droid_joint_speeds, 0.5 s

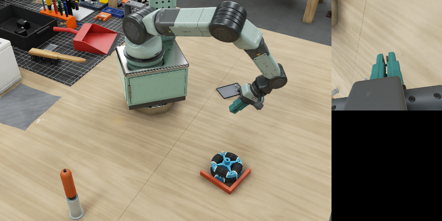R joints -36 66 31 93 -33 69 -86, 221 284 75, -25 -53 -81, 10 82 -56, 8. Camera 1254 -290 1082, -72 20 -66, 27 96 0

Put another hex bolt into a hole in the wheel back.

[-0.08, -0.08, -0.39, -0.22, -0.02, 0.07, 0.64, 0.94]
